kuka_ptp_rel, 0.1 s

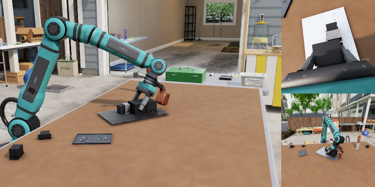R joints -8 19 96 -20 93 -32, 723 18 44, -39 -39 -83, -70 72 -1, 77. Camera 1116 -1372 475, -25 94 -25, 97 26 0

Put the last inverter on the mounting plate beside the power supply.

PTP_REL {A1 -0.05, A2 0.00, A3 0.14, A4 -0.16, A5 -0.18, A6 0.18}
GRIP(90.9)
